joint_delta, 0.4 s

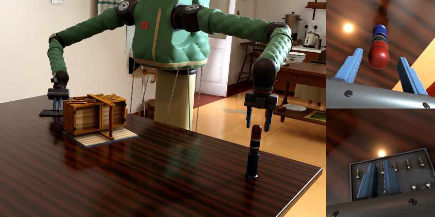R joints 40 61 -75 117 -148 30 31, 674 -209 32, 55 49 -67, 66 -75 0, 12. L joints 65 82 -75 70 90 -79 2, 650 925 202, 0 0 -100, -26 97 0, 59. Torso joints 751. Camera 1955 1449 631, -78 -57 -27, -60 80 5

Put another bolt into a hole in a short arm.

R492495497486499487490500
